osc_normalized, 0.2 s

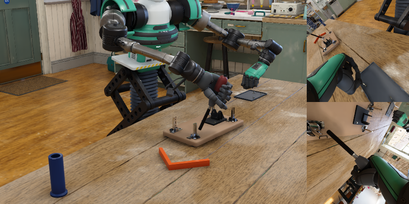R 756 -250 154, 90 9 -42, -27 88 -39, 0, tips 36 62 103, 20 36 70, 5 35 71, -9 30 67, -21 29 67. L 464 235 49, -14 7 -99, 10 99 5, 0, tips 18 -40 106, 19 -53 108, 7 -44 67, -10 -42 60, -21 -41 54. Base. Camera 1612 -1289 594, -73 60 -31, 64 77 -1

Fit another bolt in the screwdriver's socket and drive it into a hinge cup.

[0.000, 0.000, 0.000, 0.000, 0.000, 0.000, 1.00, 0.000, 0.000, 0.000, 0.000, 0.000, 0.000, 0.000, 0.000, 0.000, 0.000, 0.000, 0.000, 0.000, 0.000, 0.000, 0.019, -0.044, 0.024, 0.021, 0.018, 0.227, 1.00, 0.000, 0.000, 0.000, 0.000, 0.000, 0.000, 0.000, 0.000, 0.000, 0.000, 0.000, 0.000, 0.000, 0.000, 0.000, 0.000, 0.000, 0.000]
